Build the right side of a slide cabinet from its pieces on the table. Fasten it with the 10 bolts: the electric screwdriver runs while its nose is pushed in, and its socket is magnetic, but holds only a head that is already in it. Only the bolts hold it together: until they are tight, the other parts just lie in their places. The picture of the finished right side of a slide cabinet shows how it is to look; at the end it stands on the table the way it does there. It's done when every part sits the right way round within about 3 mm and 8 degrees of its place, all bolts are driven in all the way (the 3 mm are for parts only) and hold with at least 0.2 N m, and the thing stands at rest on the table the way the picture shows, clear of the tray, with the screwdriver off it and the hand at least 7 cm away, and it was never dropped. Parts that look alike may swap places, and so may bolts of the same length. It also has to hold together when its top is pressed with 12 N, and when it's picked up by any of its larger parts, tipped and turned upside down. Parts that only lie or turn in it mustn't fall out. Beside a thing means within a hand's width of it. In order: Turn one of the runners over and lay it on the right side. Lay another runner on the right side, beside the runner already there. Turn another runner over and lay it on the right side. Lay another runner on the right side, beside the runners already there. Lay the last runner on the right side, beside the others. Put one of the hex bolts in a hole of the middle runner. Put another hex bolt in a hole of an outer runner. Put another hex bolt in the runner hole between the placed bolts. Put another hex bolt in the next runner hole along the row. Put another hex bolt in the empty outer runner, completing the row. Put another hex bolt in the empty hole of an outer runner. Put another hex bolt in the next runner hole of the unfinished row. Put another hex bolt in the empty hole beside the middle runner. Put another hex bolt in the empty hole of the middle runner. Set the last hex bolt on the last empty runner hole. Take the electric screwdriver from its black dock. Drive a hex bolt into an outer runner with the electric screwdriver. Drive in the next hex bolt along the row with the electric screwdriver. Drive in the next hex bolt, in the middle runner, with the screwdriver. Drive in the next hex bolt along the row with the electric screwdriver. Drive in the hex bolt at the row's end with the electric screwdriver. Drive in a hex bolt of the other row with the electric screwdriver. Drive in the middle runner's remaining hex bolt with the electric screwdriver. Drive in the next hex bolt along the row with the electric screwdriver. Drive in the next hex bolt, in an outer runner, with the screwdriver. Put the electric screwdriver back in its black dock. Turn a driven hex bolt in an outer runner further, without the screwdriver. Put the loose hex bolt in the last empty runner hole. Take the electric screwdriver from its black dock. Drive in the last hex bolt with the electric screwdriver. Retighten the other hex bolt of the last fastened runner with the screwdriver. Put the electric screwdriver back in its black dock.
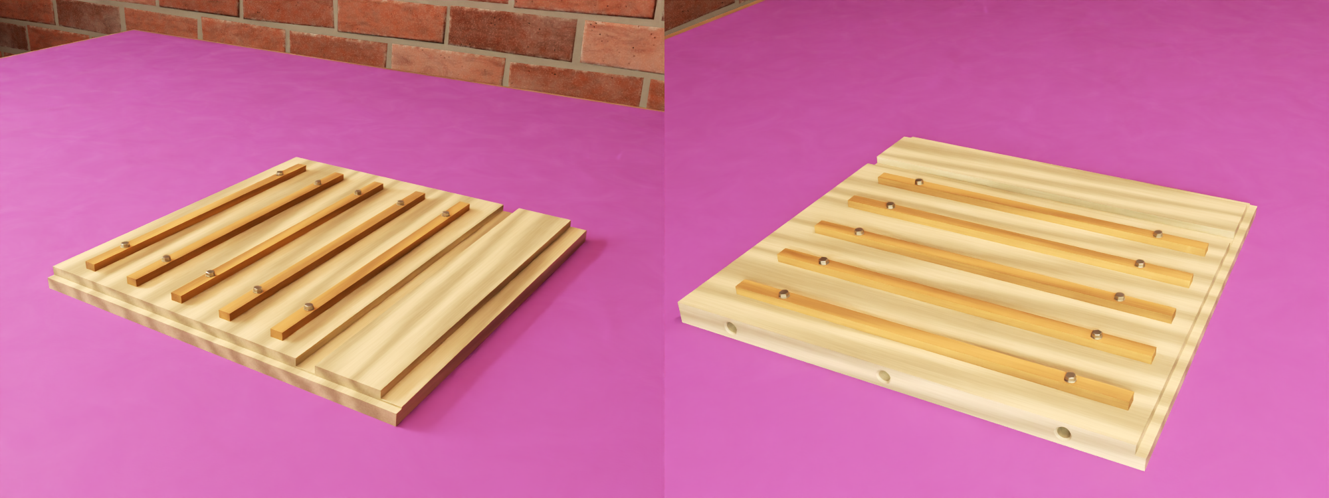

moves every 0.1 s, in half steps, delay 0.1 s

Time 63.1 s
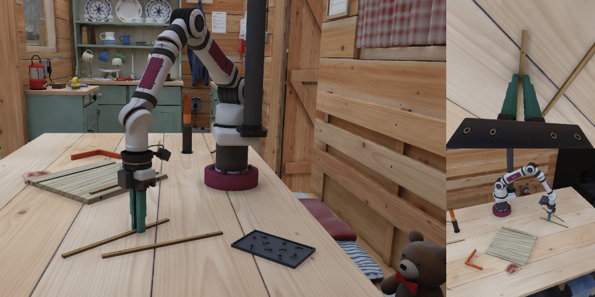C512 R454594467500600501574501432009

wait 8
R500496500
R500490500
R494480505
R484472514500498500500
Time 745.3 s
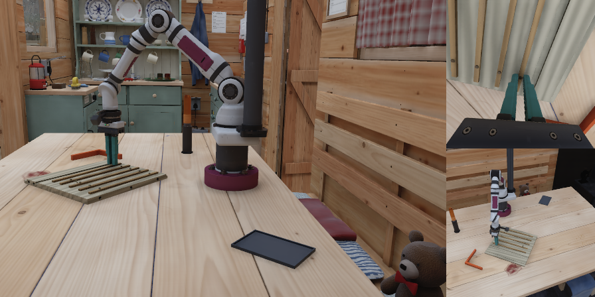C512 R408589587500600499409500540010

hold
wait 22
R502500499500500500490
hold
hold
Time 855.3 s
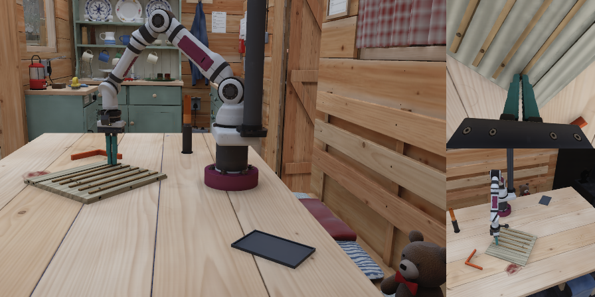C512 R408589587500600499400500503005

hold
R500502500
R500504500500498500500
R500506500500496500500
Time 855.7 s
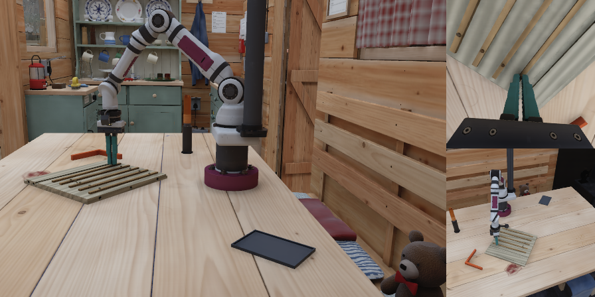C512 R408589587500600499400500503005

R500510500500494500500
R498512501500494500500
R498512501500494500500
R498514501501494502500
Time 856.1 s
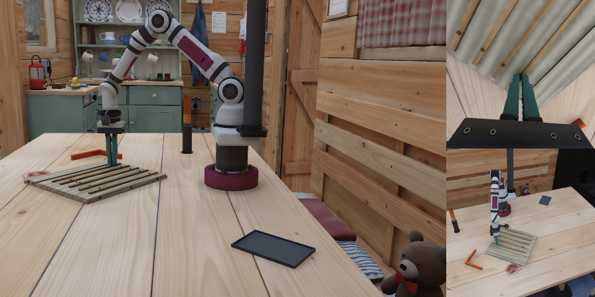C512 R408589587501600499400501500005

R498516501501494502500
hold
R498518501500496500500
hold
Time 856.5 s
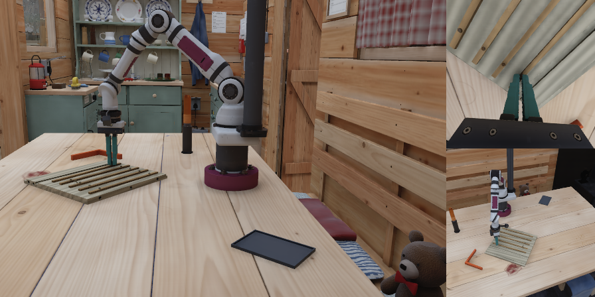C512 R408589587500600499400500497005

R498518501500496500500
hold
R500518500501496502500
R500518500501496502500
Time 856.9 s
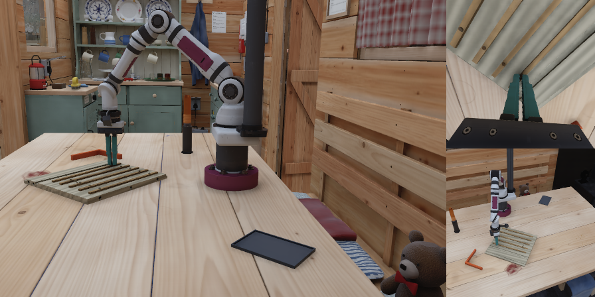C512 R408589587501600499400501495005

R500518500500496500500
R500516500500496500500
R500518500500496500500
R500518500500496500500
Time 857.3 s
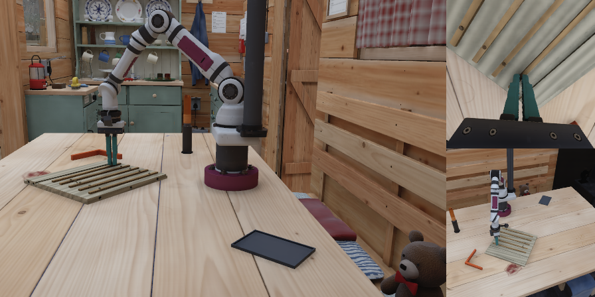C512 R408589587500600499400500493005

R500518500500494500500
hold
R500518500500496500500
R500518500500496500500
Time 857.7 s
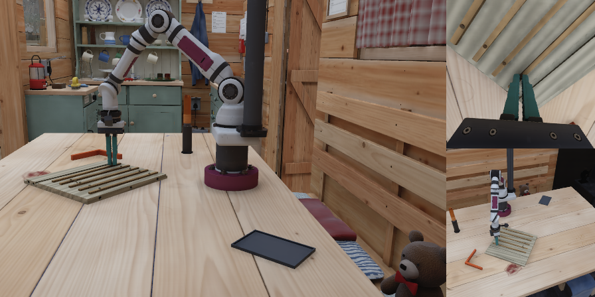C512 R408589587500600499400500491005

R500518500500496500500
R500518500500496500500
R500518500500494500500
hold
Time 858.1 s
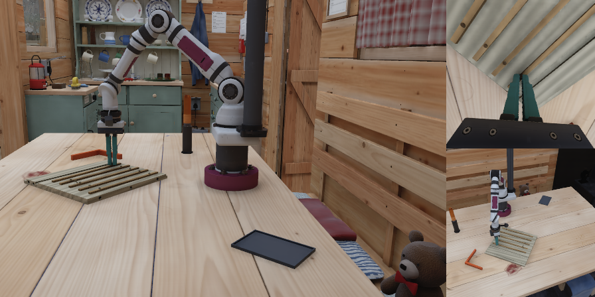C512 R408589587500600499401500489005

R500516500500496500500
R500516500500496500500
R500516500500496500500
R500516500500496500500
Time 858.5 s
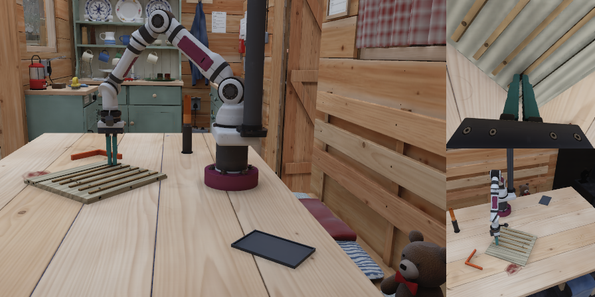C512 R408589587500600499401500487005

R500516500500496500500
R500516500500494500500
hold
R500516500500496500500
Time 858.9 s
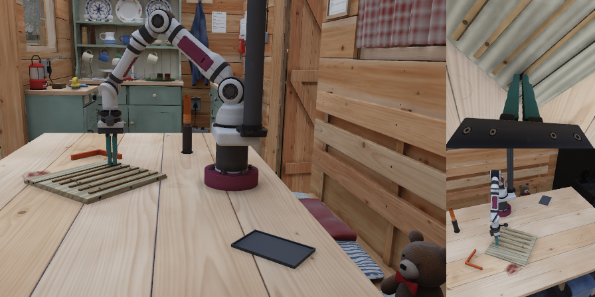C512 R408589587500600499401500485005

R500516500500496500500
hold
R500516500500496500500
R500516500500494500500
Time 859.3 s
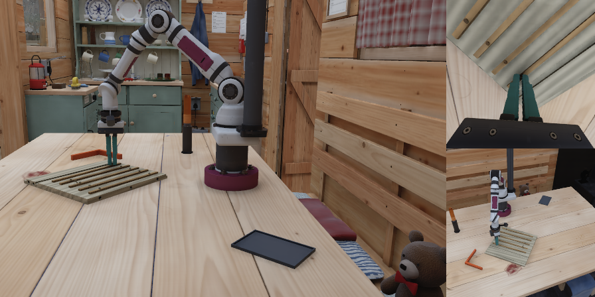C512 R408589587500600499402500483005

hold
R500516500500496500500
R500516500500496500500
hold
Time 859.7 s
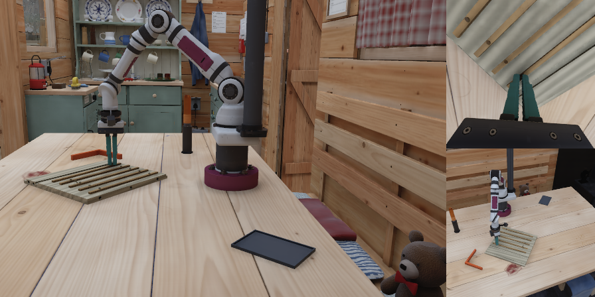C512 R408589587500600499402500480005

R499516498502496499500
R499516498502496499500
R499516498501496502500
R500516500499496503500
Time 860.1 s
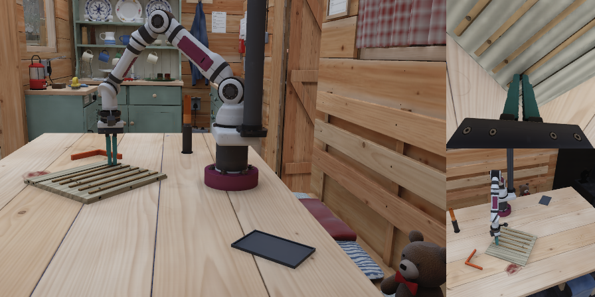C512 R408589587501600499402501479005

R500516500500494500500
hold
R500516500500496500500
R500516500500496500500
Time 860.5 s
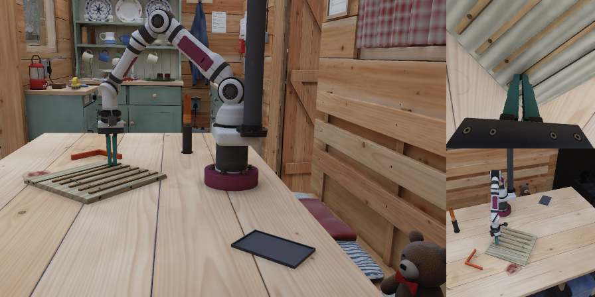C512 R408589587501600499403501476005

R500516500500496500500
R500516500500496500500
R500516500500496500500
R500516500500496500500
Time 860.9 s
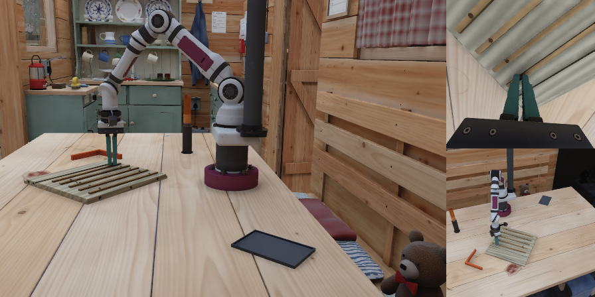C512 R408589587501600499403500474005

R500516500500496500500
R500516500500496500500
R500516500500494500500
hold
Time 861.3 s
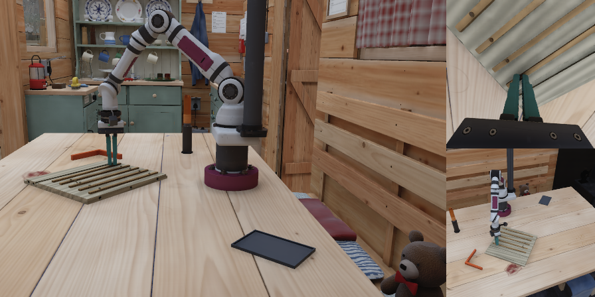C512 R408589587501600499404500472005

R500516500500496500500
R500516500500496500500
R500516500500496500500
R500516500500496500500
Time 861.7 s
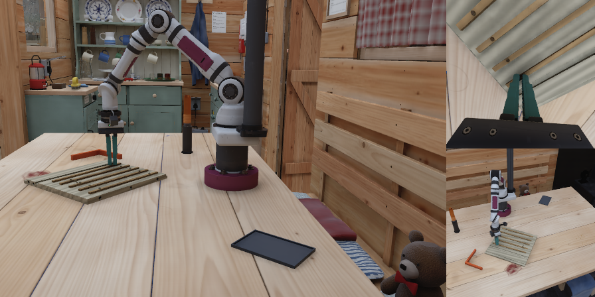C512 R408589587501600499405500470005

R500516500500496500500
R500516500500496500500
R500516500500494500500
hold
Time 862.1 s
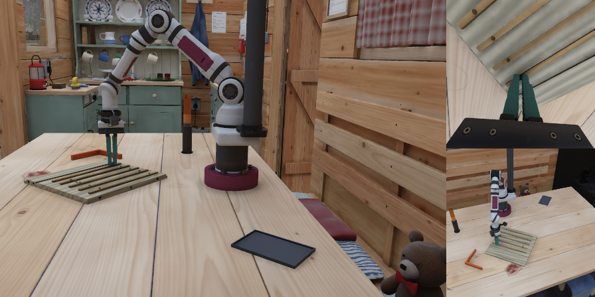C512 R408589587501600499405500468005

R500516500500496500500
R500516500500496500500
R500516500500496500500
R500516500500496500500
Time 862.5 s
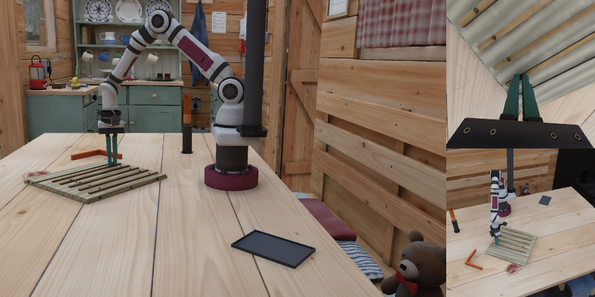C512 R408589587501600499406500466005

R500516500500496500500
R500516500500496500500
R500516500500496500500
R500516500500496500500
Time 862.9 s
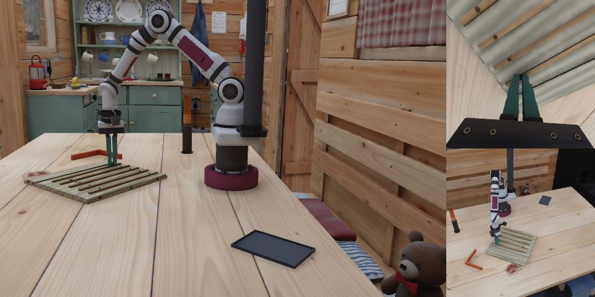C512 R408589587501600499407500464005

R500516500500496500500
R500516500500496500500
R500516500500496500500
R500516500500496500500
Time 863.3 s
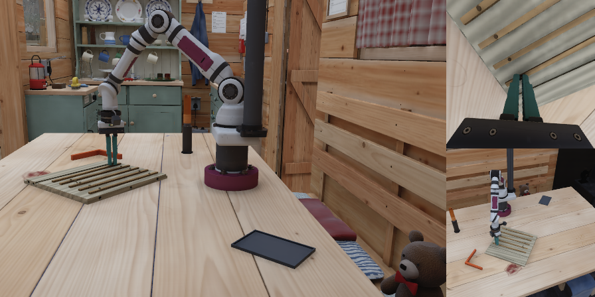C512 R408589587501600499407500462005

R500516500501496502500
R500516500500496500500
R500516500500496500500
hold
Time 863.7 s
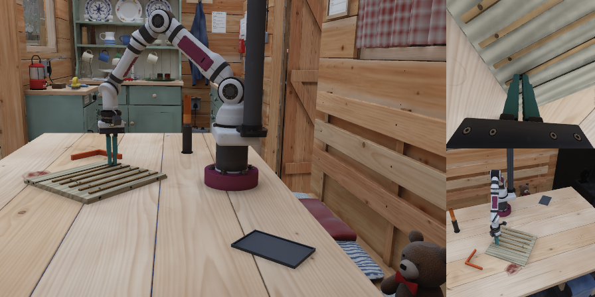C512 R408589587501600499408500460005

hold
hold
hold
R500514500
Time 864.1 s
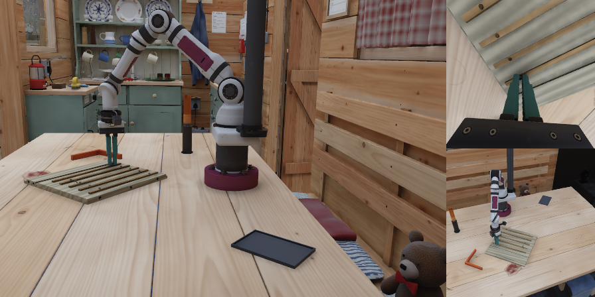C512 R408589587501600499409500459005

R500508500
R500504500
R500498500
hold
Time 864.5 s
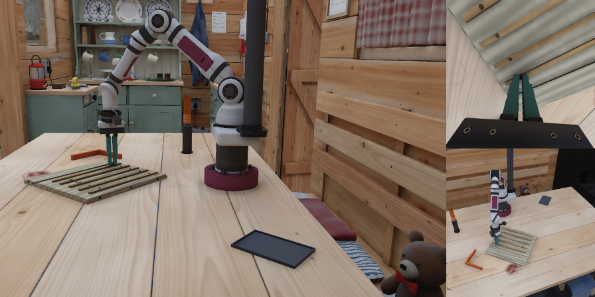C512 R408589587500600499409500459005

R500496500500500500515
R500496500500500500506
hold
R500498500
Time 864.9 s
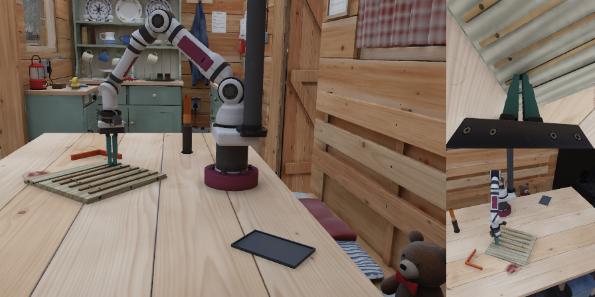C512 R408589587500600499409500459010

hold
hold
hold
hold
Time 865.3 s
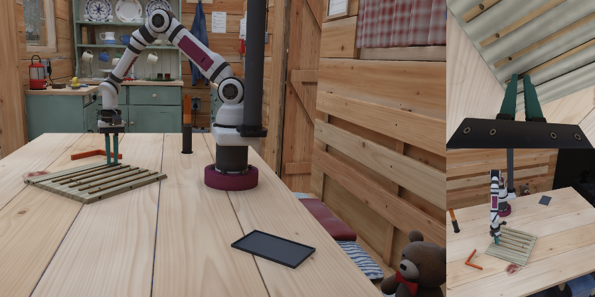C512 R408589587500600499409500459011

hold
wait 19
R500500500500518500503
R500500500500548500500
R500500500500552500500
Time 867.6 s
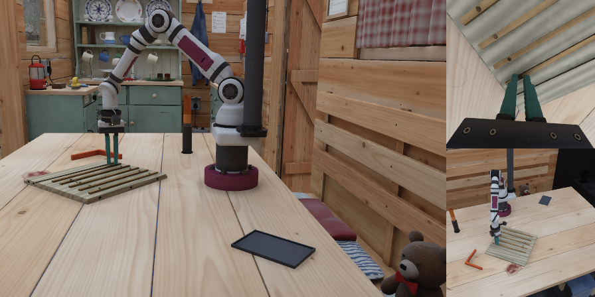C512 R408589587500600499405500468012

R499500498500530500496
hold
hold
hold
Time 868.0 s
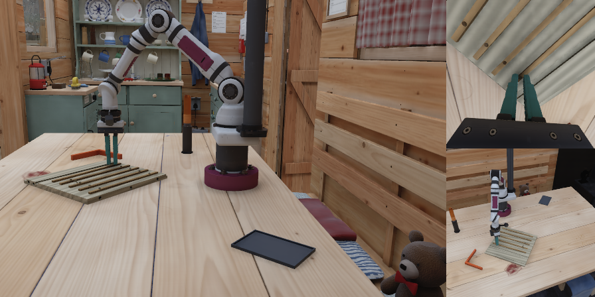C512 R408589587500600499401500487010

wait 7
R500500500500500500490
hold
hold
hold
R500500500
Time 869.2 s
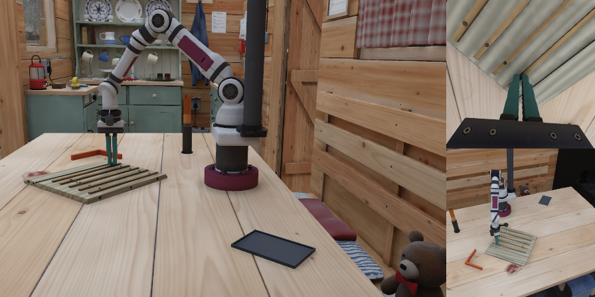C512 R408589587500600499401500486005

hold
hold
hold
hold
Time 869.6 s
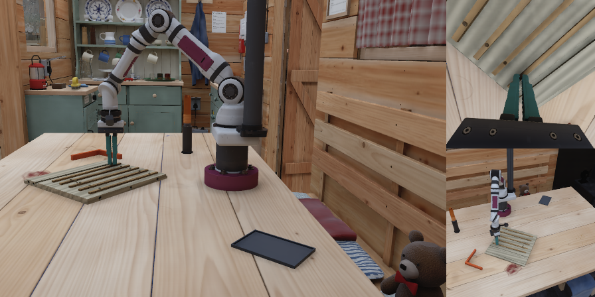C512 R408589587500600499401500487005

hold
R500502500
R500504500500498500500
R500508500500494500500
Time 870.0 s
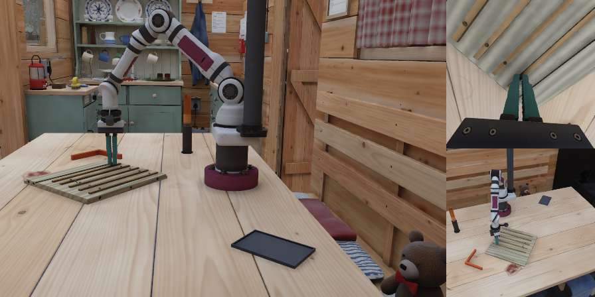C512 R408589587500600499401500486005

R500510500500494500500
R500512500500494500500
R500512500500494500500
R498514501500494500500
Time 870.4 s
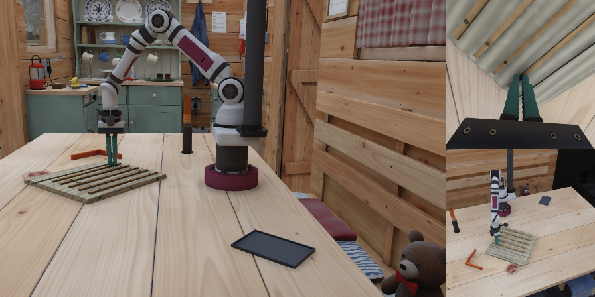C512 R408589587500600499402500483005

R498516501
R498516501500496500500
hold
R498516501501496502500
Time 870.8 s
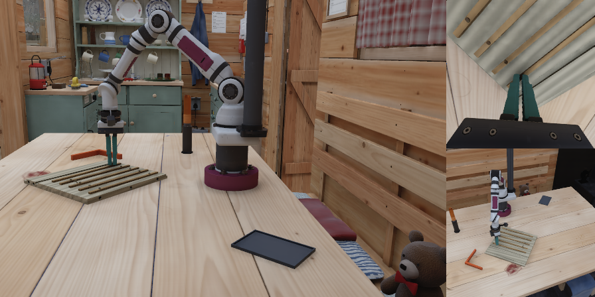C512 R408589587501600499402501480005

R498516501501496502500
R498516501500496500500
R498516501500496500500
R498516501500496500500
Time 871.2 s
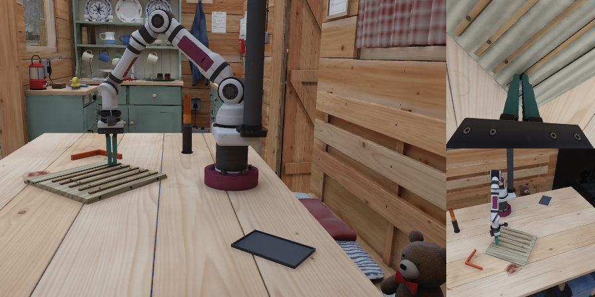C512 R408589587501600499402501478005

R498516501501496502500
R498516501501496502500
R498516501500496500500
R500516500500494500500
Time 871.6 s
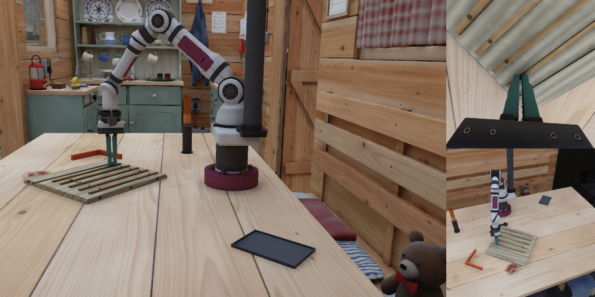C512 R408589587501600499403500476005

hold
hold
R500516500500496500500
hold
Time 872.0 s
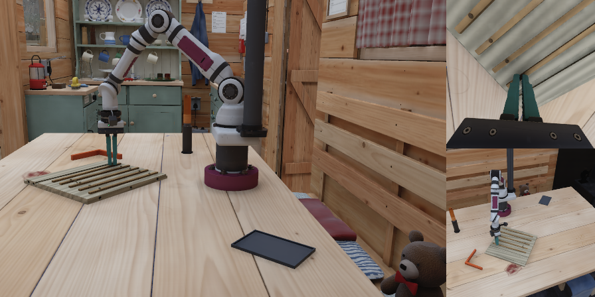C512 R408589587501600499403500474005

R500516500500496500500
R500516500500496500500
R500516500500494500500
hold
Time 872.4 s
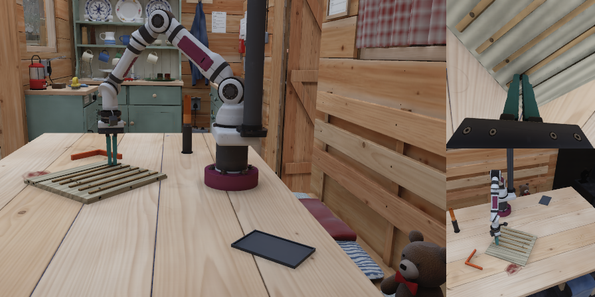C512 R408589587501600499404500472005

R500516500500496500500
R500516500500496500500
R500516500500496500500
R500516500500496500500
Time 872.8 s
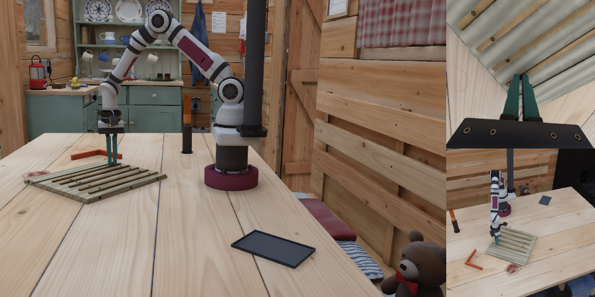C512 R408589587501600499405500470005

R500516500500496500500
R500516500500496500500
R500516500500496500500
R500516500500496500500
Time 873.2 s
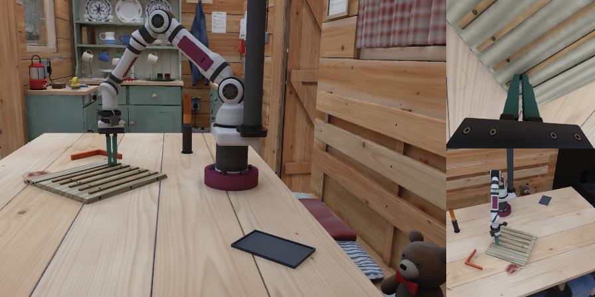C512 R408589587501600499405500468005

R500516500500494500500
hold
R500516500500496500500
R500516500500496500500
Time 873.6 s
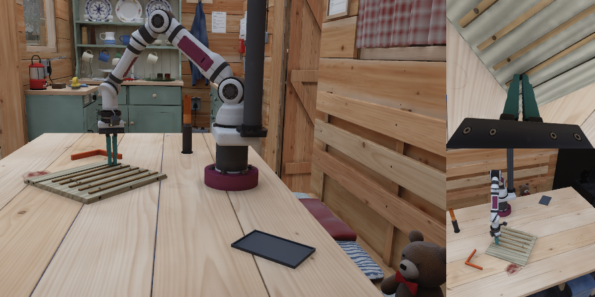C512 R408589587501600499406500466005

R500516500500496500500
R500516500500496500500
R500516500500496500500
R500516500500496500500
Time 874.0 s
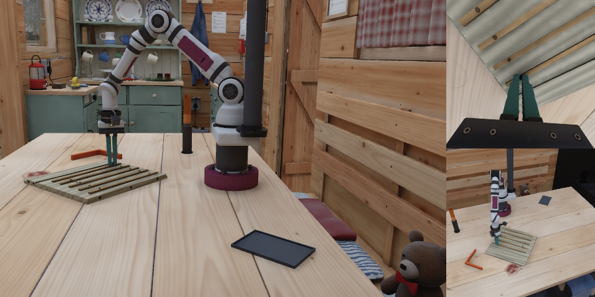C512 R408589587501600499407500464005

R500516500500496500500
R500516500500494500500
hold
R500516500500496500500
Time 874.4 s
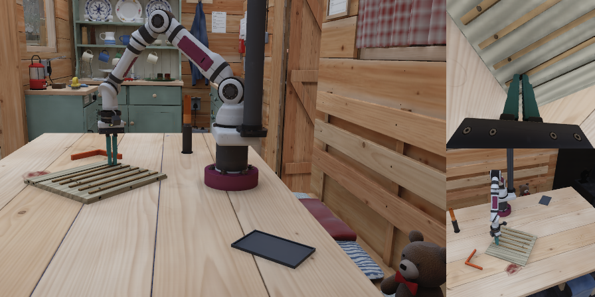C512 R408589587501600499408500462005

R500516500500496500500
R500516500500496500500
R500516500500496500500
R498516501500494500500
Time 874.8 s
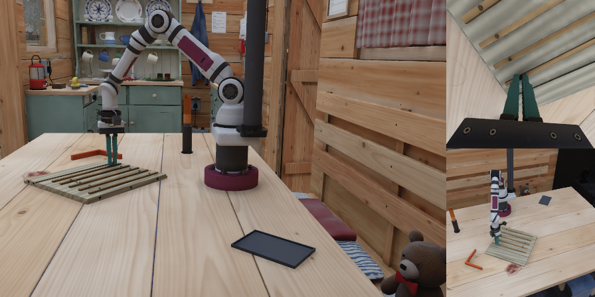C512 R408589587501600499408500460005

hold
R500516500501496502500
R500516500501496502500
R500516500500496500500
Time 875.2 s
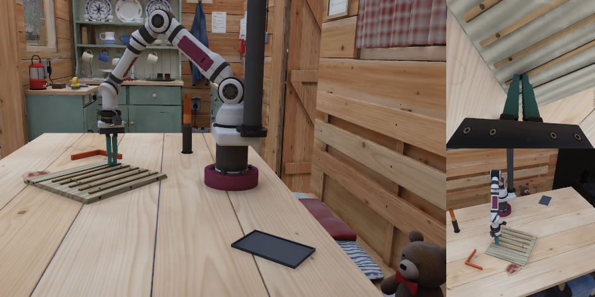C512 R408589587500600499409500458005

R500516500500494500500
hold
R500516500500496500500
R500516500500496500500
